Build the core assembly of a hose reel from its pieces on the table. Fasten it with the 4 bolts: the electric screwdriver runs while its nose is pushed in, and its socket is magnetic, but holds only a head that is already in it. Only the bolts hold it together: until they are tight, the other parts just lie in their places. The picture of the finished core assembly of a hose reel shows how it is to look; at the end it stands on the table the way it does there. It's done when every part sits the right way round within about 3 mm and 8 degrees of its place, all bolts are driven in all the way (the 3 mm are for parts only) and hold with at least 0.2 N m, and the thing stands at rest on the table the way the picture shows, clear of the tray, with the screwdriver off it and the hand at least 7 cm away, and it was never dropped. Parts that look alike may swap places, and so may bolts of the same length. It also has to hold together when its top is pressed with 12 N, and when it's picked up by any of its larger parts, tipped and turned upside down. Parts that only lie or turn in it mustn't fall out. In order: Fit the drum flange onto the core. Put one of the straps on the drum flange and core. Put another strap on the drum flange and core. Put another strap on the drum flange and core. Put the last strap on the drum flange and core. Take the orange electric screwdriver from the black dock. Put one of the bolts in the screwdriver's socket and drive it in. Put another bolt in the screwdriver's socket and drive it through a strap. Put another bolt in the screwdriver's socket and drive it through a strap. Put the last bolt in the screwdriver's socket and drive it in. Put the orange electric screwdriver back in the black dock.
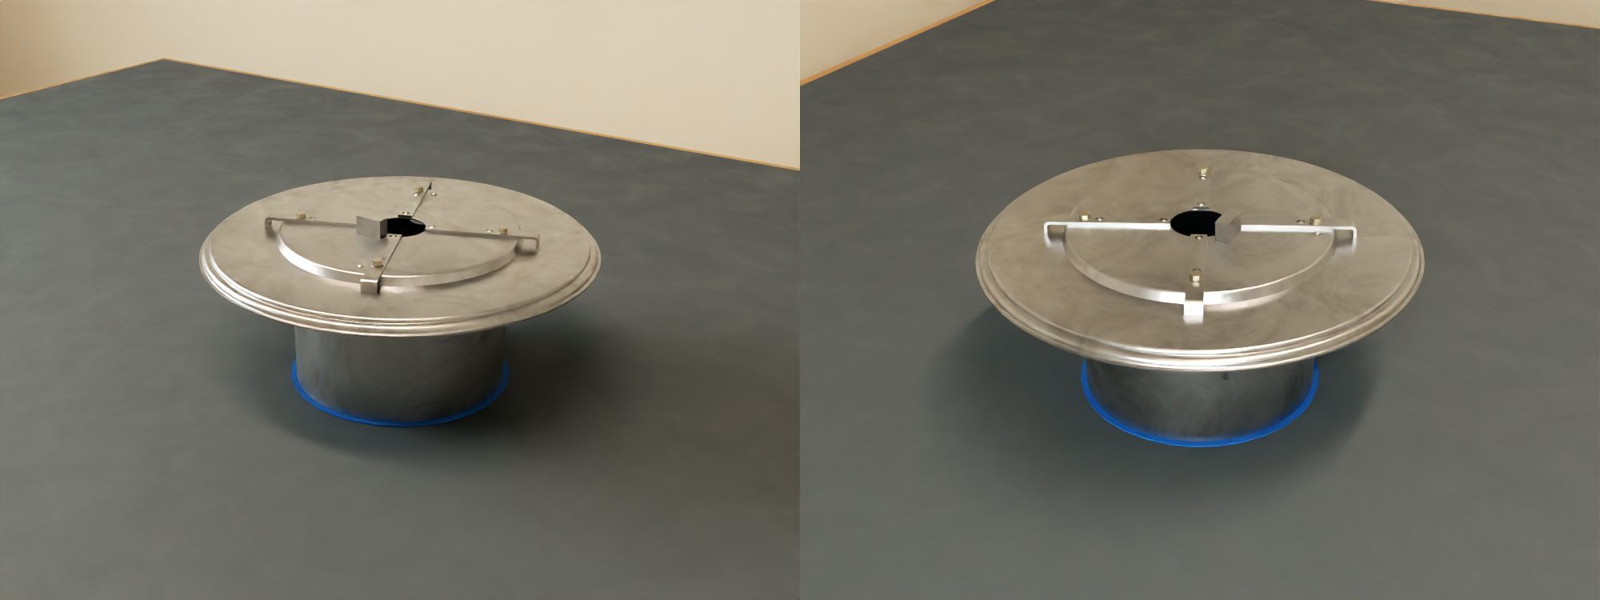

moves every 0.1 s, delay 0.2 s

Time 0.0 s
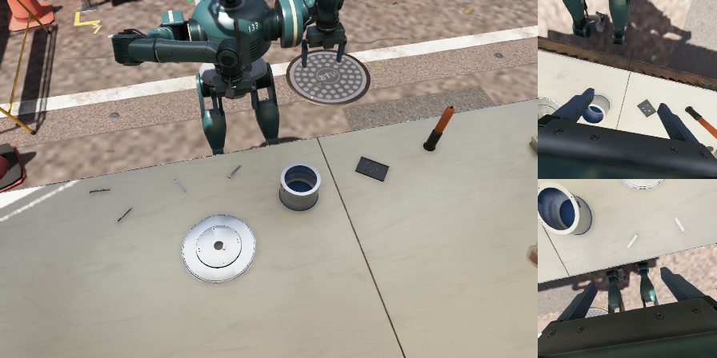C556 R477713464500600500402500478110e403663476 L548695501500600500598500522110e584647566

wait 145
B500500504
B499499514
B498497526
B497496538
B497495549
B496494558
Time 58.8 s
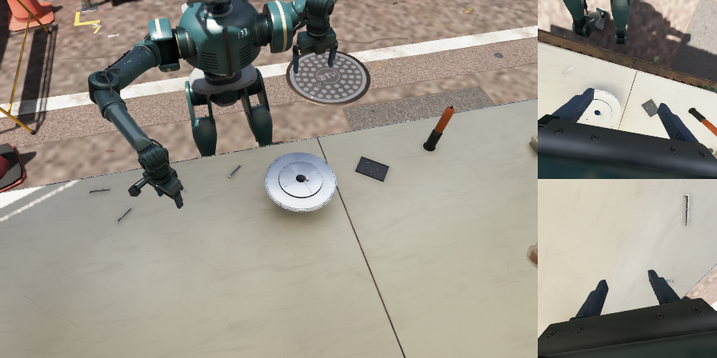C556 R423748399500600500418500557070e381685459 L540695493500600501597499525110e574647562

hold
hold
hold
hold
hold
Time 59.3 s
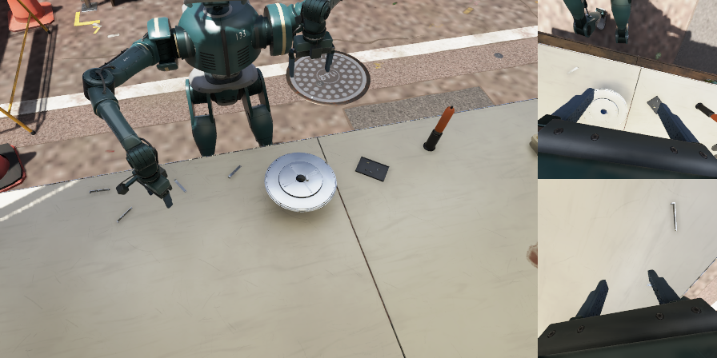C556 R418747400500600500420500560070e376685461 L537695489500600500598500522110e574648554

hold
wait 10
R500502502500498500470
R500504506500493500500
R501509513500486500500
R502514520500479500500
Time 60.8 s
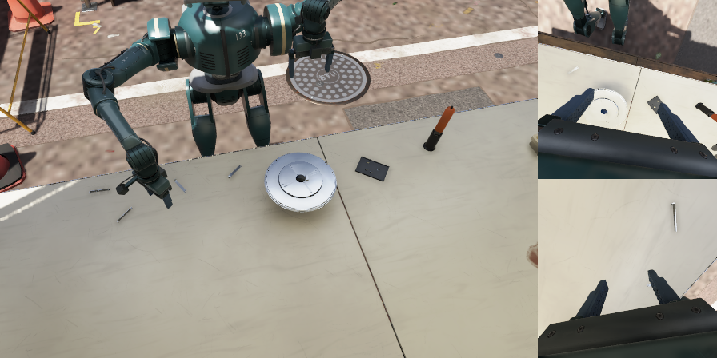C556 R418748400500600500419500559070e376685462 L537695489500600500598500522110e574648554

R501519527500472500500
R502523533500465500500
R502525537500462500500
R503524538500461500500
R503523537500461500500e485505509
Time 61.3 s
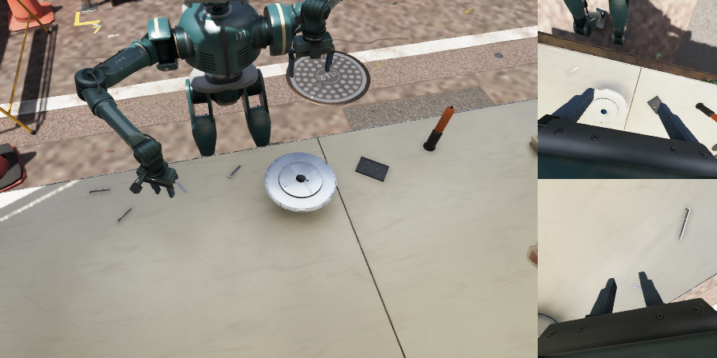C556 R419756411500600500402500521040e368688465 L537695489500600500598500522110e574648554

R502524536501461500500
R501525533501464500500
R500526528500470500500
R499525521500478500500
R500522514501485500500
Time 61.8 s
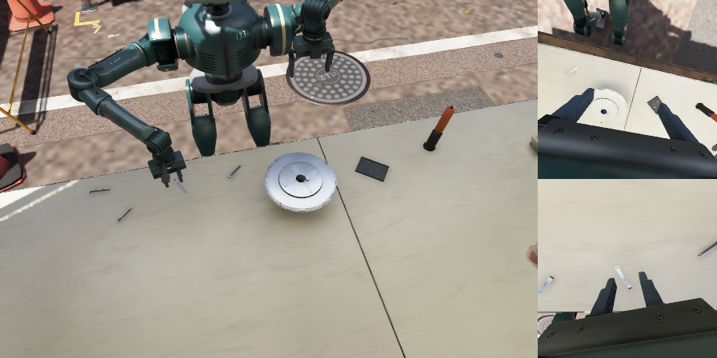C556 R420769430500600500412500452040e359692470 L537695489500600500598500522110e574648554

R500517508500492500500
R500511504
R500506501500500500500
hold
hold
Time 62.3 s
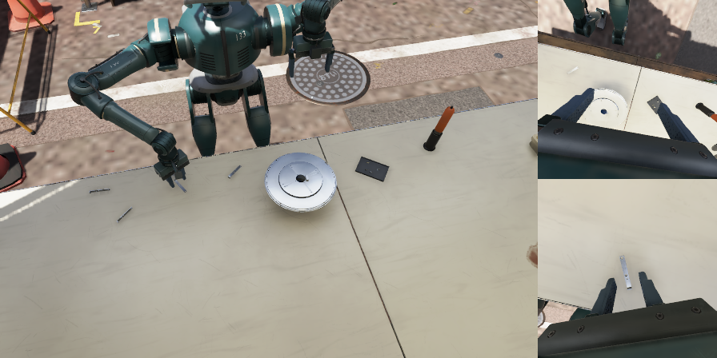C556 R420779437500600499427500432040e358696470 L537695489500600500598500522110e574648554

hold
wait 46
R501501499500500500476
R502502499
R503503498
R503505497
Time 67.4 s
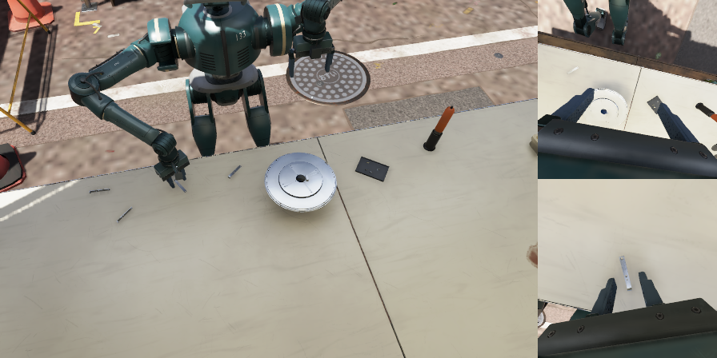C556 R420780437500600500426500432036e358696470 L537695489500600500598500522110e574648554

R504507496
R506509496500501500500
R506509496
R505508496
R503506497e506499496
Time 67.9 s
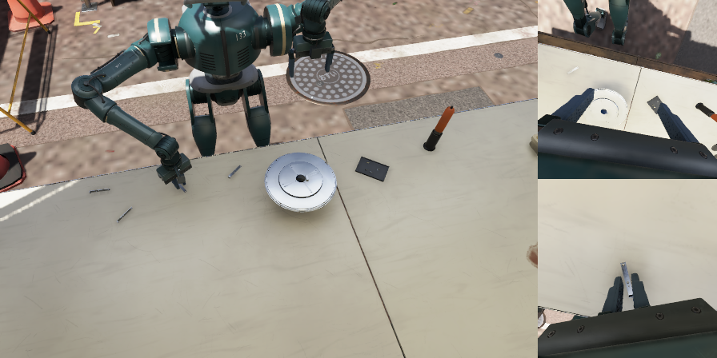C556 R422783436500600500426500433016e361698468 L537695489500600500598500522110e574648554

R501505499
R500504500
R500504500
hold
R500501500
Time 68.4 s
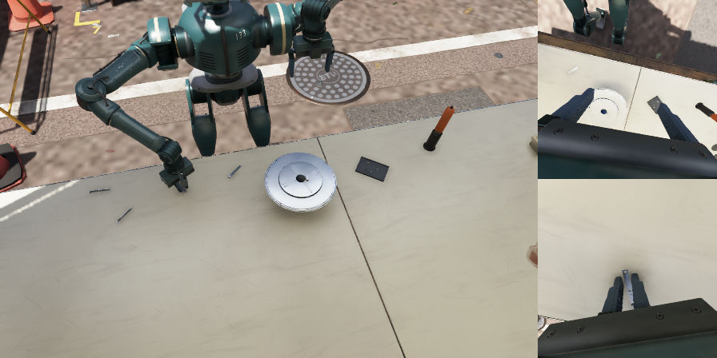C556 R423786435500600500426500433016e363698466 L537695489500600500598500522110e574647554

R500501500
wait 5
R500501500500500500497
hold
hold
R500501500500500500497
hold
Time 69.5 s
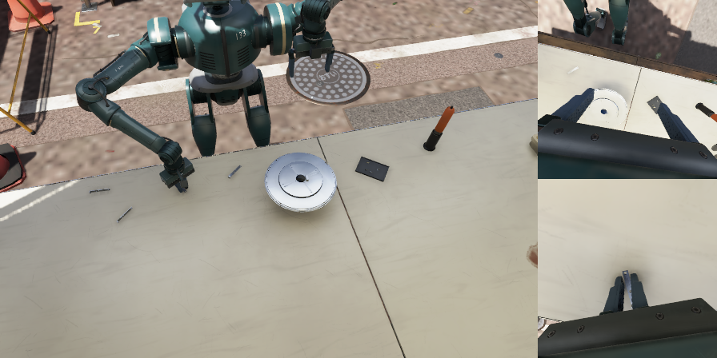C556 R424786435500600500426500433013e364699466 L537695489500600500598500522110e574647554

R500501500500500500497
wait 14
R500500500
R500498500
R500493500
R500487500
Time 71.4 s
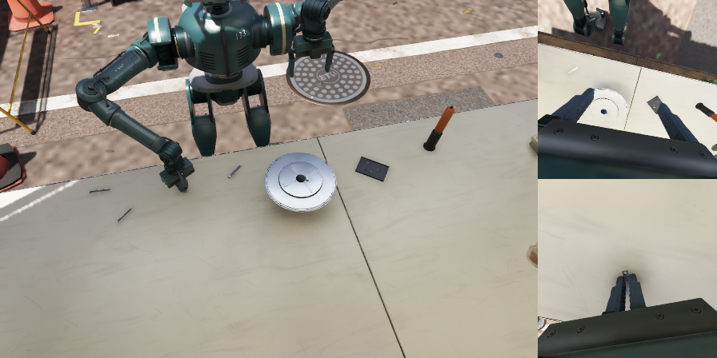C556 R424786435500600500426500433009e364699466 L537695489500600500598500522110e574647554

R500485500
R500485500
R500487500
R500490500
R500494500
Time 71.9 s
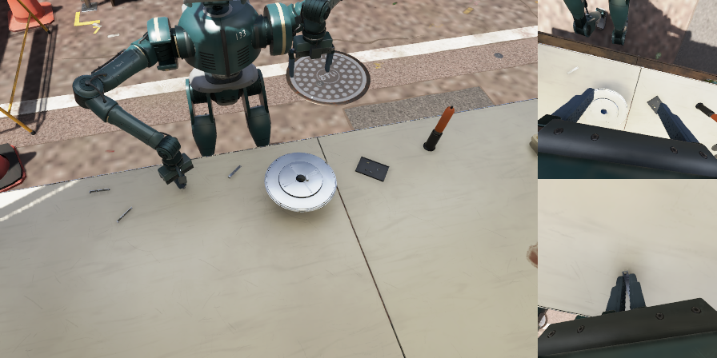C556 R424780435500600500426500433009e362696467 L537695489500600500598500522110e574647554

hold
hold
R500500500
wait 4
L500500500500499500500
L502501500499496501500
L504502500499492503500
L506503499498488506500
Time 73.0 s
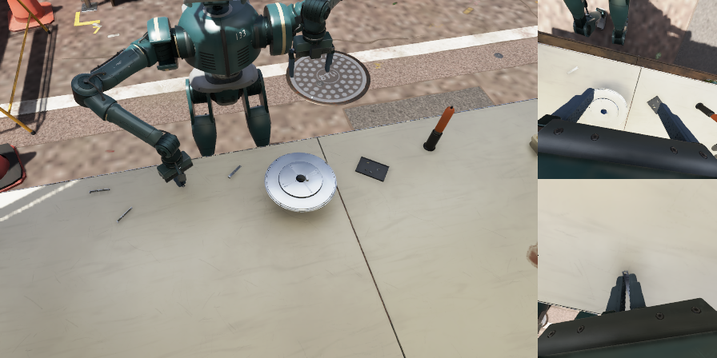C556 R424777435500600500426500433009e362695468 L537695489500600500598500522110e574647554

L507504499498484508500
L508505499498480509500e508511514
L509507498498476511500
L510508497498472514500e511517518
L510510497499469516500
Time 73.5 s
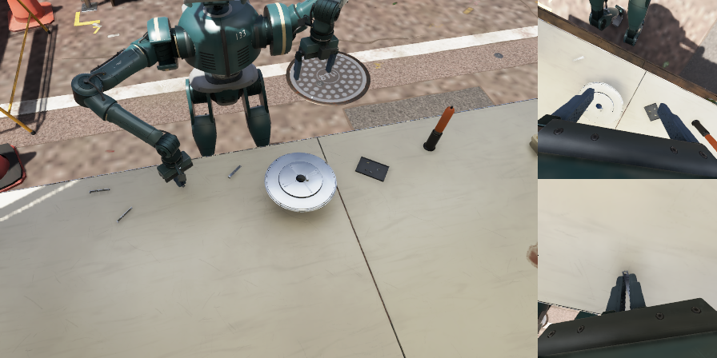C556 R424778435500600500426500433009e362695468 L540697489490599496589511545110e577652559

L509511496500467519500
L507512494502466522500e514528517
L506514492504464524500
L503515491507464526500
L499515489510464530500
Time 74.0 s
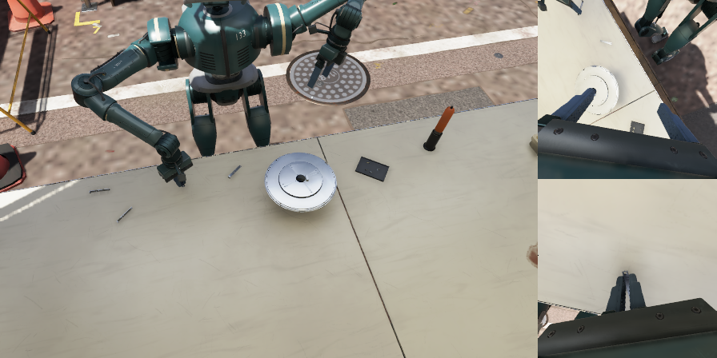C556 R424777435500600500426500433009e362695468 L545703486465592482543533584110e584664568

L495515487512466532500
L490516485515468533500e511541503
L485516483518470535500e509542497
L479515482522473537500e508544492
L475512481524477536500
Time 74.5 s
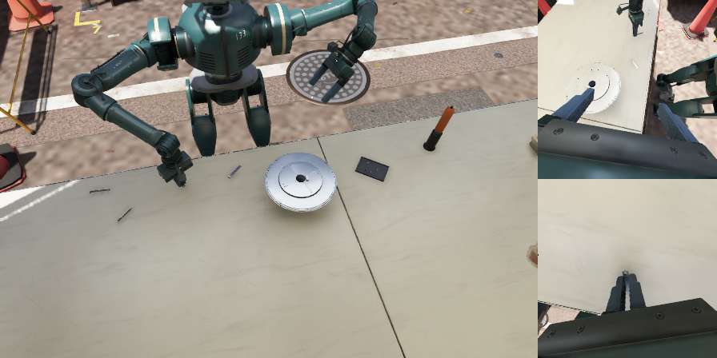C556 R424777435500600500426500433009e362695468 L544711480437569466468516593110e591684572

L470510480526480536500e504540483
L465509481528484536500e502537480
L461507482530488534500
L458506483531491532500e498532472
L456504486531494530500
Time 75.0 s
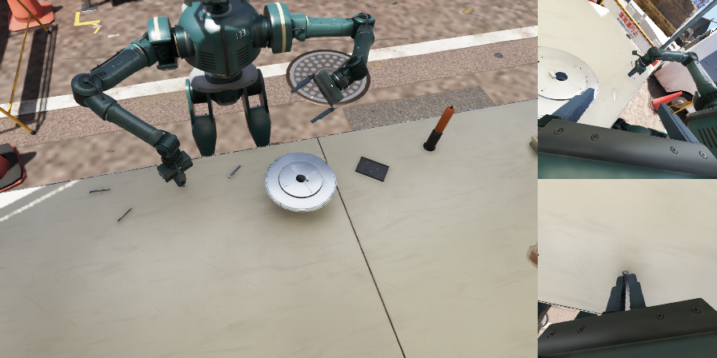C556 R424777435500600500426500433009e362695468 L529717470416536460446446565110e594706565

L455502489531497526500e495521470
L455502492531500523500
L456501495529501520500e493514470
L458501498527502517500
L460501500526503514500
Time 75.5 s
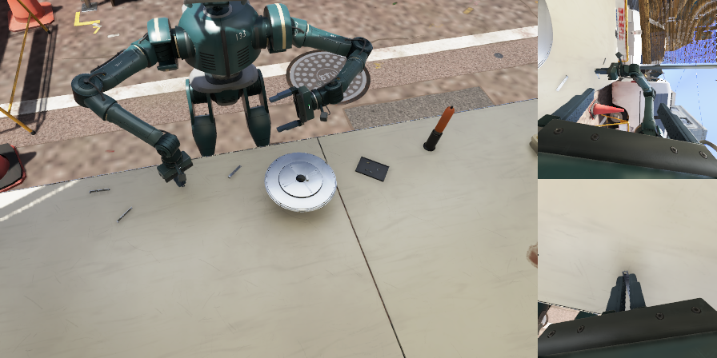C556 R424777435500600500426500433009e362695468 L506719463407512466482403514110e591721549

L463501501524504512500
L468501502521504509500e492502477
L473501503518504507500
L477501504515503505500
L482502504512502504500
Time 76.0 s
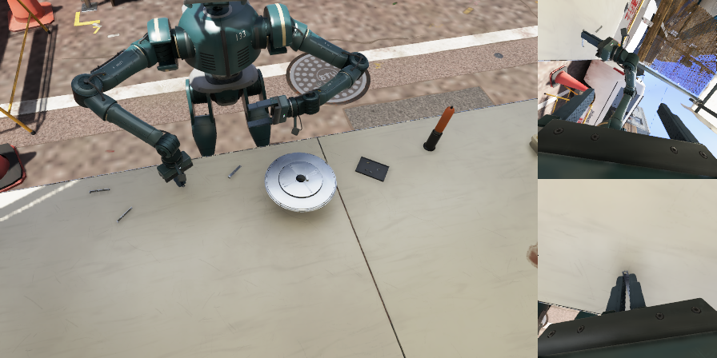C556 R424777435500600500426500433009e362695468 L485719463403502474506405469110e587726535

L488501503508502503500
L493501502
L497500500502500500500
hold
L500500500500500500500
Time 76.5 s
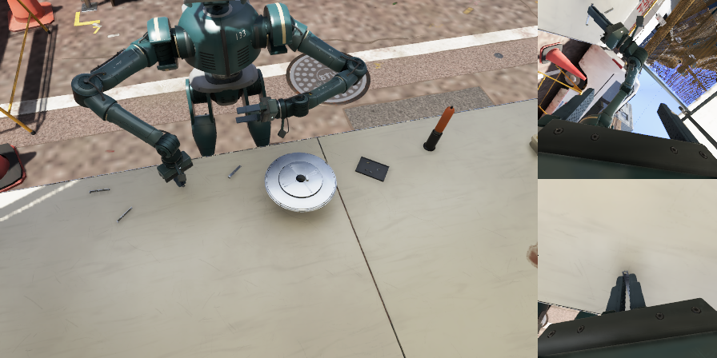C556 R424778435500600500426500433009e362695468 L477720465402500478511413451110e584726529

hold
hold
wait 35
L500499500500500500460
R502499500500502498500 L500496500501500500460
R503497501501505496500 L499491500501500500460
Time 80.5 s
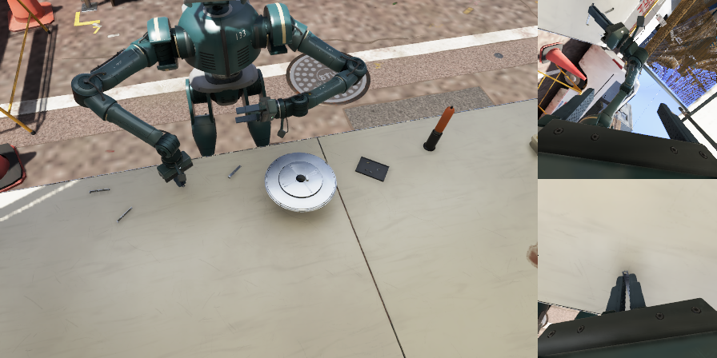C556 R424778435500600500426500433009e362695468 L476720465402500478511414451110e584726529

R506494503503508493500 L498483500503500501460
R510492504504511489500 L498474500504500501460
R513490505505515485500 L498466499505500501460
R515488507507518483500 L498460499506500501460
R516487507509518483500 L497458499506500502460
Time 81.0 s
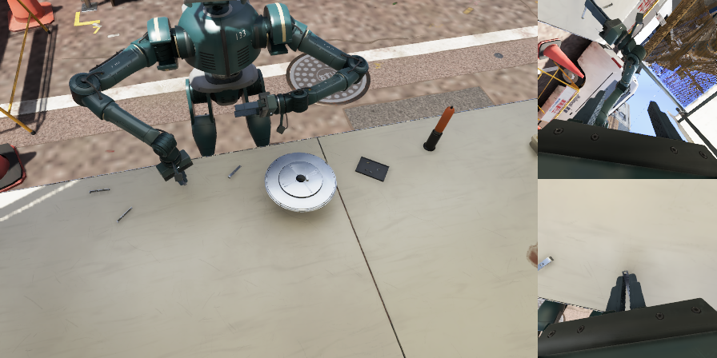C556 R426775436510599503420510441009e359696469 L476713465402500478512416448070e585722527

R515486507511518482500 L497457499507500502500
R515485507512518482500 L496459499507500502500
R515485507513518483500 L495462499506500501500
R515485507514517483500 L491473496506500501500
R514485507515516483500 L487484493507500502500
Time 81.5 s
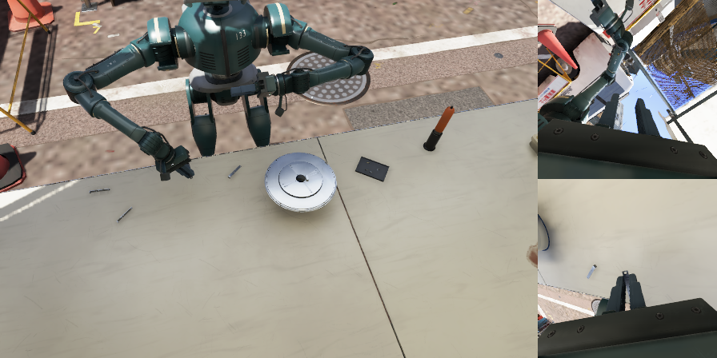C556 R434768439543590510414544475009e351699476 L474691464402500478514423438025e586707522

R514484507516515484500e493504508 L484502492507500502500
R515483507517514484500 L484518492506500502500
R515484507518513484500 L488531494506500502500
R514485508519512484500 L491538496507500502500
R513484507519510484500 L495539497507500501500
